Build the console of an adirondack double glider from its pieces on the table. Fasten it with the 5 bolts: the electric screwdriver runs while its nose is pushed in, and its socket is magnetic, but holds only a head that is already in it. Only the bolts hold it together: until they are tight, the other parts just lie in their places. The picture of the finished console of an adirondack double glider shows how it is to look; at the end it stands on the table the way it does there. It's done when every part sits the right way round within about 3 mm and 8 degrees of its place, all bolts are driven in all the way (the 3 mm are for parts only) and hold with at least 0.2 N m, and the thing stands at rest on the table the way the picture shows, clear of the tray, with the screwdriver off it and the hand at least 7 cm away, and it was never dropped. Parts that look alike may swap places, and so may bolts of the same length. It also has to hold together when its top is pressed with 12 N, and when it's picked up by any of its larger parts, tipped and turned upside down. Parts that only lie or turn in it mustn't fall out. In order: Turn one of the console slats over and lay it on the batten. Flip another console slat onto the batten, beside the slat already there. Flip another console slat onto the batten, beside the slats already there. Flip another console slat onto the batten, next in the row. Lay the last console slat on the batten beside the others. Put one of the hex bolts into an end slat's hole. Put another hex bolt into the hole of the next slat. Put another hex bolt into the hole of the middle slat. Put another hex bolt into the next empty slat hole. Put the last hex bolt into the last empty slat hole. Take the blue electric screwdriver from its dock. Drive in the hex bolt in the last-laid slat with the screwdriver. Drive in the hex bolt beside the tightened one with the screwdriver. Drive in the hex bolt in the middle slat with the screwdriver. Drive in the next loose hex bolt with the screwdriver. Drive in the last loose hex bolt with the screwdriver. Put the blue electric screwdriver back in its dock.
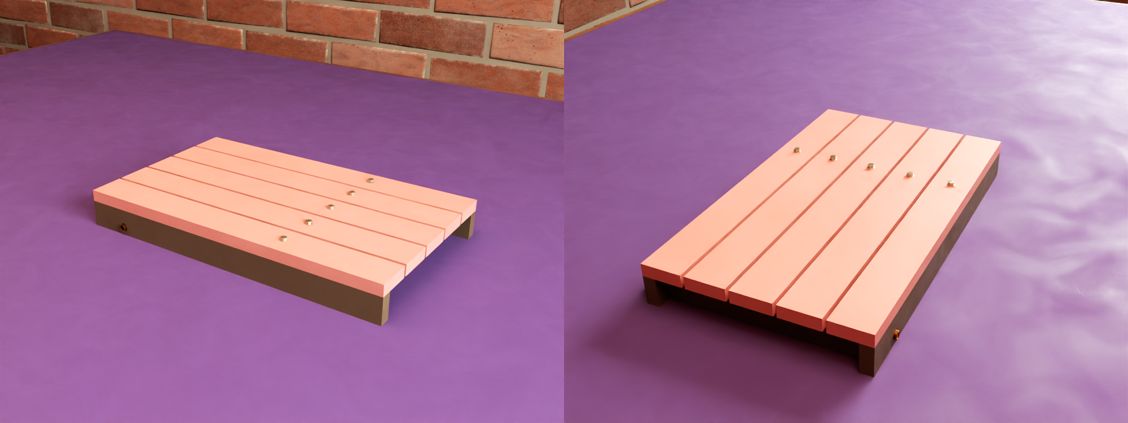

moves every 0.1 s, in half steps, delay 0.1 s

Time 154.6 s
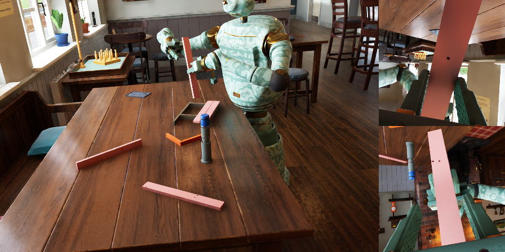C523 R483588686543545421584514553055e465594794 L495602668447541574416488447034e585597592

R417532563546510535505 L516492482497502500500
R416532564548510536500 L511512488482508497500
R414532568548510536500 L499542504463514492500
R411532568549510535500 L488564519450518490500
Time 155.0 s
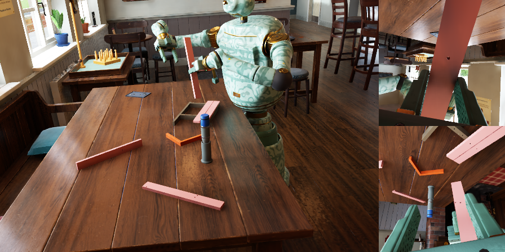C523 R466595699523575438583517552060e465584798 L497602665449545573415486449034e586596591

R411530568549510535500 L485572524446522489500
R413526565547508533500 L486574525445524486500
R415524566546508535505 L488572523446526485500
R428520559540508530500 L488570523448528483500
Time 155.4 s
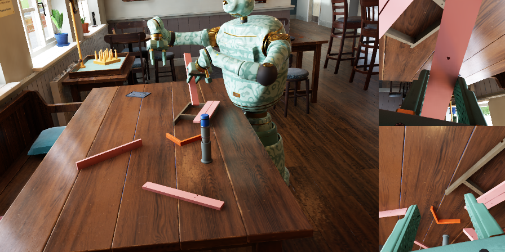C523 R448601713500594466582519553060e464578796 L494617670464574557407478470034e570590595

R446512545530506523500 L488568523450530483500
R471506525519504514497 L486568522453532479500
R488502509 L487566520454532478500
R499500502 L487566520455532476500
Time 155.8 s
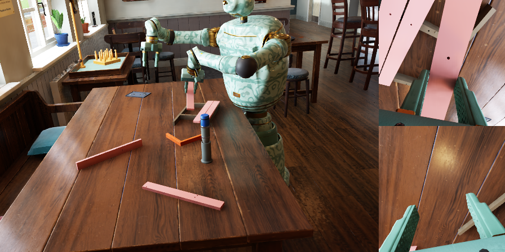C523 R436604722483598487581521554062e463576795 L491632674486594532401486499034e551583607

L489564522458534473500
L490552520465530476500
L492540514474522481500
L496524509484514488500
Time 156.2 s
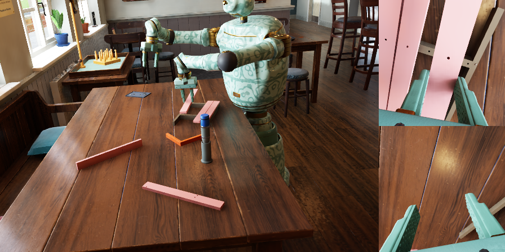C523 R436604723482598488581521554062e463576794 L488646678509600502403508524034e534581627

hold
hold
hold
hold
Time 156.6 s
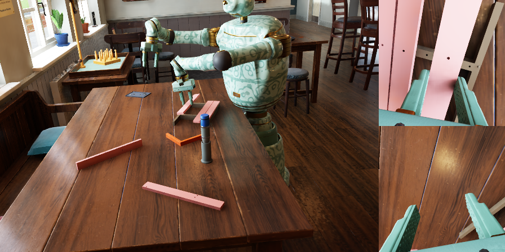C523 R436604723482598488581521554062e463576794 L487649680514599494406516529034e531582634

hold
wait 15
L504500501
L516508505
L531516509
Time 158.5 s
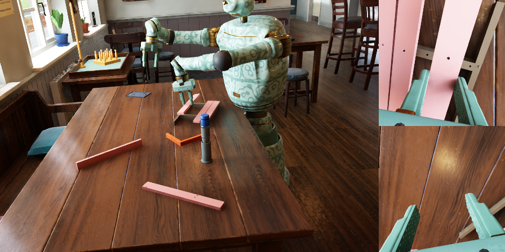C523 R436604723482598488581521554062e463576794 L488649680514599494406515529034e531582634

L540522510500500497500
L541524509
L533524510
L522524507
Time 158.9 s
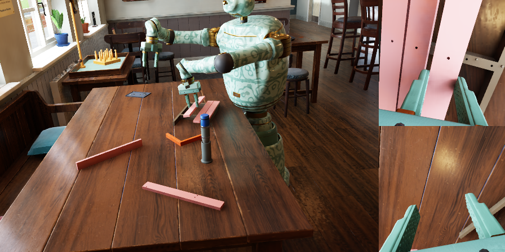C523 R436604723482598488581521554062e463576794 L496654682515599494406516529034e533584631

L510520503
L504516501
hold
L502502501
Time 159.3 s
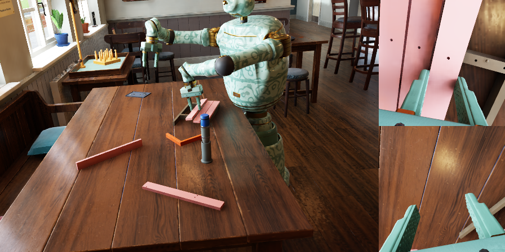C523 R436604723482598488581521554062e463576794 L498659682516599494406517529034e533587631

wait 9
L500500500
L501502498
L501504498
L500504500
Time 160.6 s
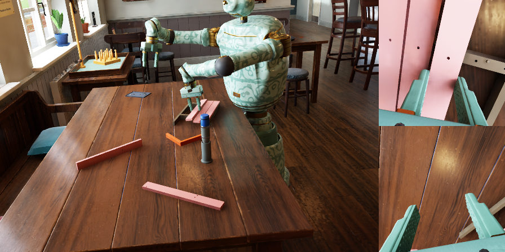C523 R436604723482598488581521554062e463576794 L497659682516599494406517529034e533588631

L500504500
L500504500
hold
hold
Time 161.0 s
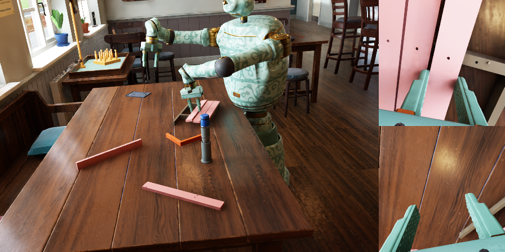C523 R436604723482598488581521554062e463576794 L497660682516599495406517529034e534589631

hold
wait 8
L500502500498500499514
L500502500498500499503
hold
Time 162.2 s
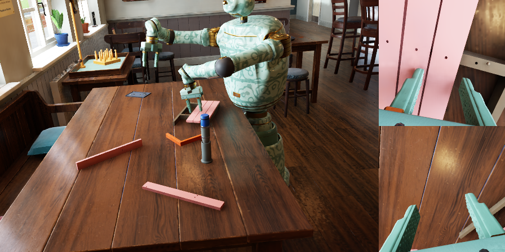C523 R436604723482598488581521554062e463576794 L497661682516598494406517529047e533589631

L502500501499500502510
hold
hold
hold
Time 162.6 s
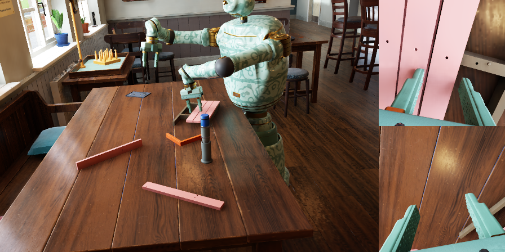C523 R436604723482598488581521554062e463576794 L497661682516599494406517529047e533589631

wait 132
L500488500
L502468501
L502446501500500500510
L503428500
L501426498500500500513
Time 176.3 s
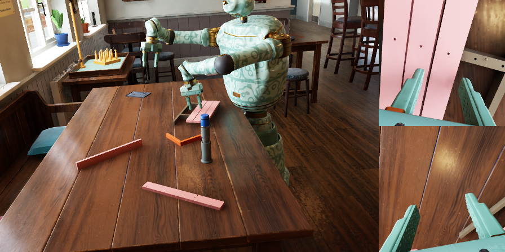C523 R436604723482598488581521554062e463576794 L497653682516599494406517529057e533582630

L501436498
L503458500
L502480501
hold
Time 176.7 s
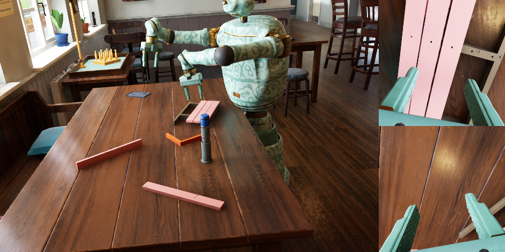C523 R436604723482598488581521554062e463576794 L498642682515599494406517529062e533575629

hold
hold
hold
B501501499
B503506497
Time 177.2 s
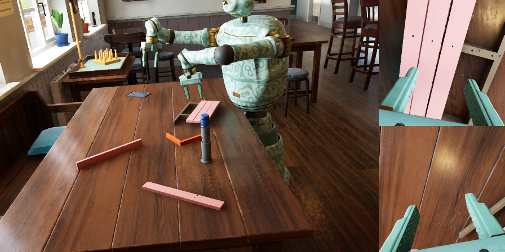C523 R436604723482598488581521554062e463576794 L498641682516599494406517529062e533575629

B506514494
L502498497 B509522490
B512530486
B516537483
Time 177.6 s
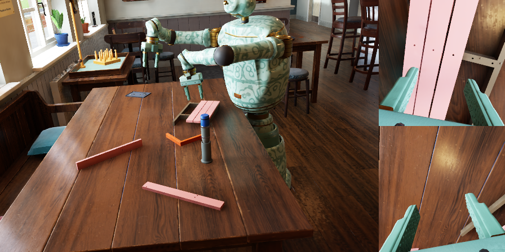C523 R437604719482598489582521553062e465576791 L498641677516599493406517531062e532575625

B519543480
B521548477
B523552475
B525555474
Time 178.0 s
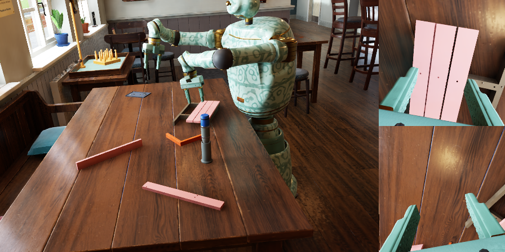C523 R440604708481598490585521547062e472576779 L499641662515599492409517537062e530575609

B526557473
B526558473
B525557474
B524554475
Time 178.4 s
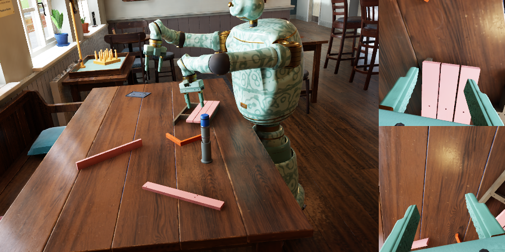C523 R443604693481598491589521541062e481576762 L498641643515599491412517544062e525575588

B522550477
B520546478
B518541481
B515534484
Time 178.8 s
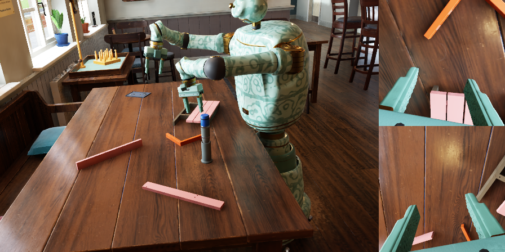C523 R445604681480598493591521534062e487576746 L496641627514599490415517550062e519575570

B512526488
B508519491
B504510495
hold
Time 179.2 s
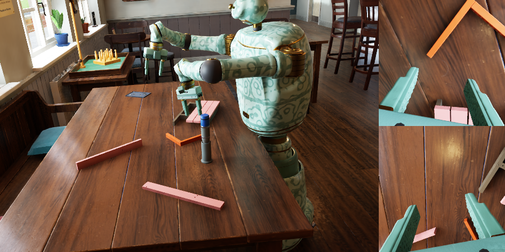C523 R445604675480598494593521531062e490576737 L495641619514599490417517553062e515575560

hold
hold
hold
hold
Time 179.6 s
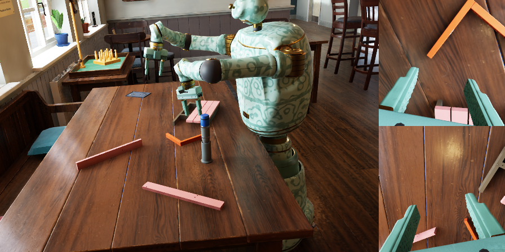C523 R445604675480598493593521531062e490576737 L495641619514599490417517553062e515575559

hold
hold
hold
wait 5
L496500495499494502500
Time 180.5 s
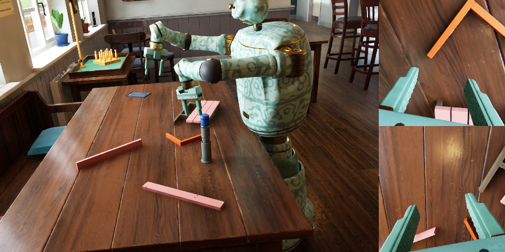C523 R445604675480598493593521531062e490576737 L495641620514599490417517553062e515575559

L484500478501480506500
L472502461501464508500
L461504445500452513500
L453504439499446514500
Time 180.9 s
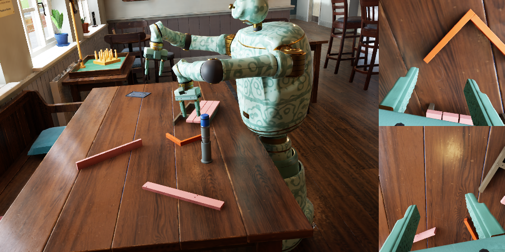C523 R446604675480598493593521531062e490576737 L491641615511599492410514540062e516574555

L453504437502442514500
L454502435503442512500
L457502435503442512500
L457502437503442512500
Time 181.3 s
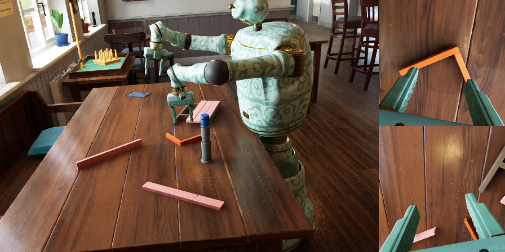C523 R445604675480598493593521531062e490576737 L482642602504600496400504501062e519573546

L457504437504442511500
L459504439507442510500
L460504440507442510500
L463502439507444510500
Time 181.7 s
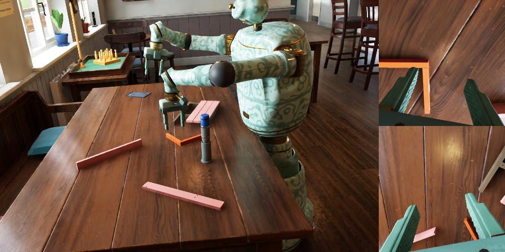C523 R445604675480598493593521531062e490576737 L471643587496600501411497454062e524573536

L465502441510444510500
L467502440511442508500
L469502441512442507500
L472502444514442508500
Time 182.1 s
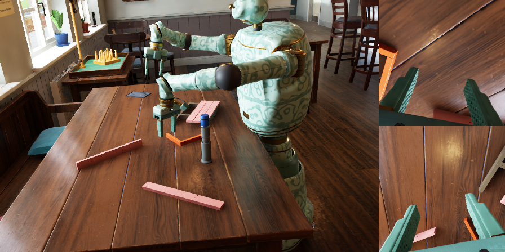C523 R446604675480598493593521531062e490576737 L465644576490599504435497424062e527574531

L474502445514444508500
L477502445515444506500
L479502444516444505500
L481502446516444505500
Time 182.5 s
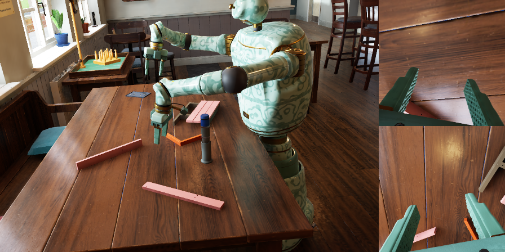C523 R446604675480598493593521531062e490576737 L459645564482598509471503404062e531575526

L483502447519444504500e520500477
L487502448520444503500
L491502448520444503500
L495502451520446503500
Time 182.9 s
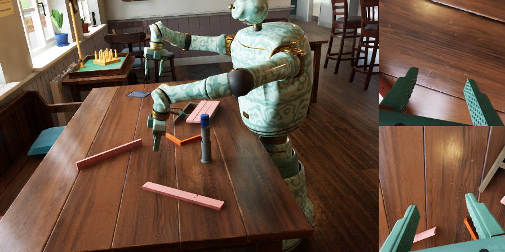C523 R445604675480598493593521531062e490576737 L455646553475596513512517402062e535576521

L495502454523446502500
L499502454524446501500
L502502454526446499500
L507502455526446499500
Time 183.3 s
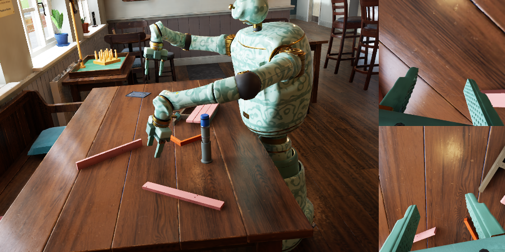C523 R445604675480598493593521531062e490576737 L454646542467593517549532419062e540578516

L508502456527448501500
L510502457528448499500e531500479
L513500457530448497500
L514500458530450497500
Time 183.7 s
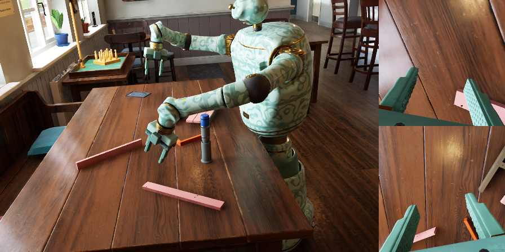C523 R446604675480598493593521531062e490576737 L456647533460589522575545452062e547579511

L517502458530450497500
L519502459531450496500
L523502460534452495500
L525502461534452495500
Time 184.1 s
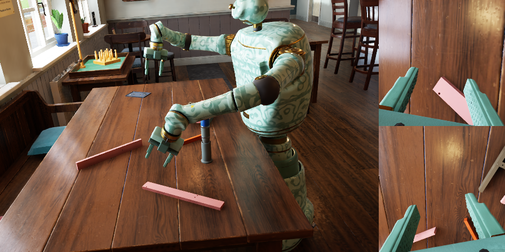C523 R446604675480598493593521531062e490576737 L459647524454585525587549493062e554580507

L525502461534454495500
L526502462535454494500
L529502462538454493500
L531500463538454493500
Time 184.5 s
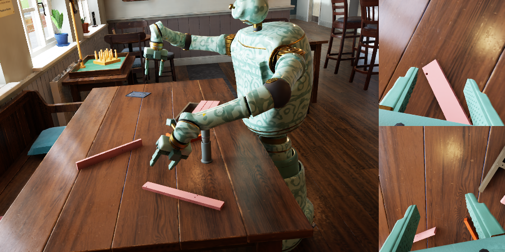C523 R446604675480598493593521531062e490576737 L464648516448580529584542535062e562582503

L532502464539456492500e537500488
L531502466539458492500
L532502464539458492500
L531502466538460493500
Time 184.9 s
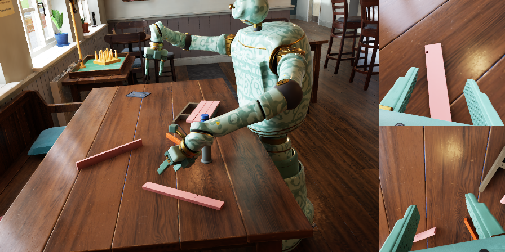C523 R446604675480598493593521531062e490576737 L470649508442574533568522570062e569582500

L526500472530468493500
L519500482521480496500e521512496
L509498492510490497500
hold
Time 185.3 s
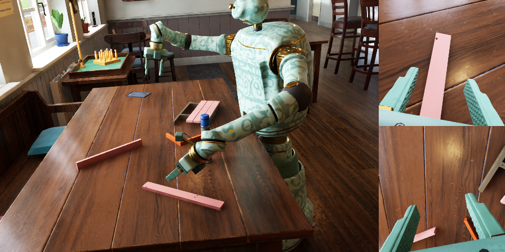C523 R446604675480598493593521531062e490576737 L476649502437570535550502587062e576584499

hold
hold
hold
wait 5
L497508500
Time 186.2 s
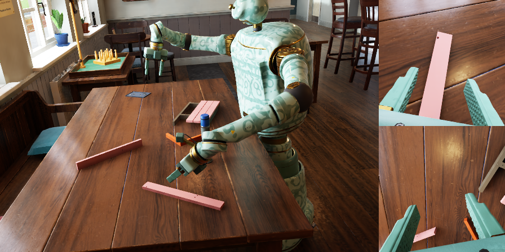C523 R446604675480598493593521531062e490576737 L476649502437570534548500587062e576585499

L492526504
L485544506e480536510
L481556508
L485556506e478548516
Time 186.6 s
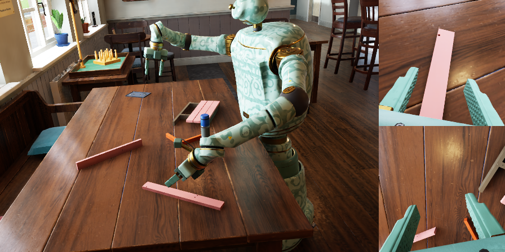C523 R446604675480598493593521531062e490576737 L474656502437570535549500587062e573588500

L489544504
L496534502
L499524502
L500516500e500520507
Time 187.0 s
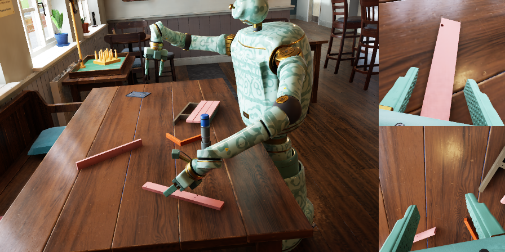C523 R446604675480598493593521531062e490576737 L472665503437570535549500587062e569596503

hold
hold
hold
hold
hold
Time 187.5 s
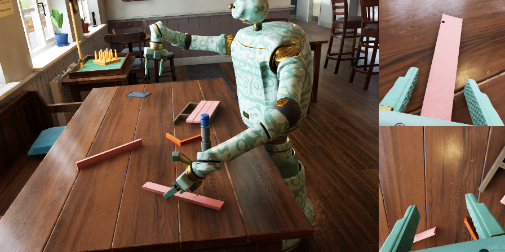C523 R446604675480598493593521531062e490576737 L471666503437570534548500587062e569599504

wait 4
L502498501502500501460
L502498501502500501460
L500500500500500500460
L500500500
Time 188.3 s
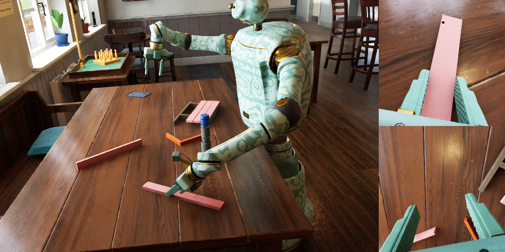C523 R446604675480598493593521531062e490576737 L472666503437569535548500587034e570599504

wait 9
R506500495498498499500 L500492500
R518502479492488494500 L502472501
R533506460484478491500 L501446506498504503500
R550508440477468488500 L501422516491510508500
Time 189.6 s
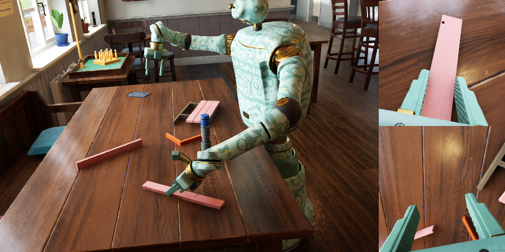C523 R447604673482598491592520534062e490576737 L471664503437569535548500587034e570598503

R561510429472460484500 L501412528485518516500
R568510423468458483500 L503412545478530523500
R568510423465458486500 L504416558471538528500
R568510421463458489500 L506416565469540531500
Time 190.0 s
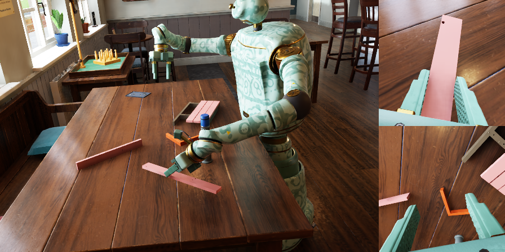C523 R461607657500594467580520556062e490583735 L472645511434566536561519577034e578589499

R566510419462460491500 L509416564469540534500
R566508419460462493500 L507420563467540533500e523478492
R568506421458462496500 L507424563466538535500
R565506424458464496500 L506426565466536535500
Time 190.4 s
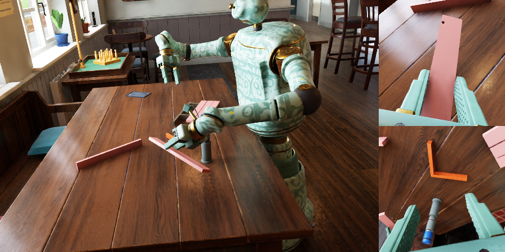C523 R473609642516584447565531569062e489591732 L473630522430559540570547553034e583586498

R560504430460468497500 L507430563465534536500
R547504445467476497500 L506434565465534536500
R532504464476484499500 L507440563465534536500
R515500484 L507444563464532538500
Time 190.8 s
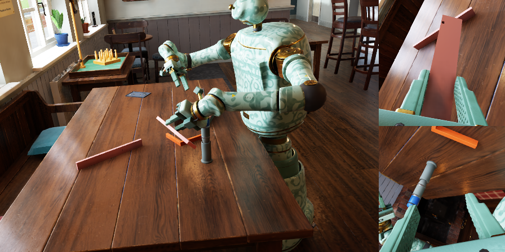C523 R485610627532566432550549571062e489603727 L474616536426552544564575519034e585583497

L507452563464530538500
L507458563464528538500
R502500501 L507464563463526539500
L509468562463526539500
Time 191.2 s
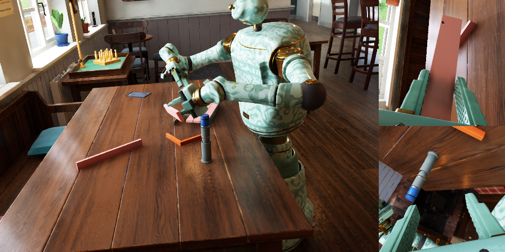C523 R487610625534563430548553570062e490606726 L476606549424544547541590484034e585583497

L509474562460524540500
L509482562460524540500e485502504
R500500500 L509488564461522541500
L509494564461520541500
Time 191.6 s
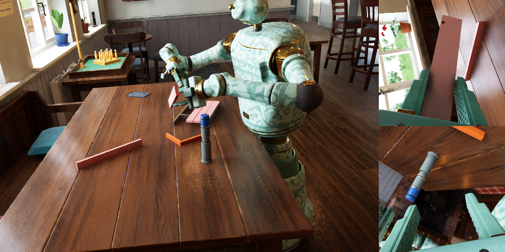C523 R487610625534563430548553570062e490605726 L477600562421535550509588453034e583584498

L510502563460520540500
L509506562459518541500
L509512562460516543500
L507518563460516543500
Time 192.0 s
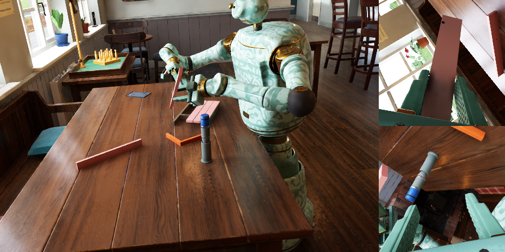C523 R486611625534563430548553570062e490605726 L479601575419527552477568430034e578589499

L506522562459514541500
L507528560459512541500
L509532562459512544500
L510536563459510544500
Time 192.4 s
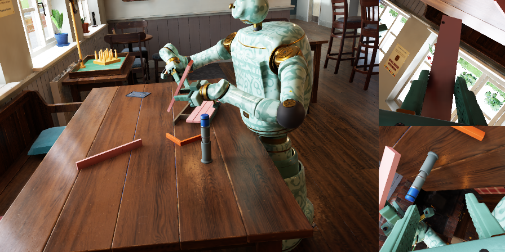C523 R487611625534563430548553570062e490605726 L480606588418518554453533418034e572601504

L509540562459508544500e481562536
L509544562459506544500
L509546562457506543500
L510546560457504543500
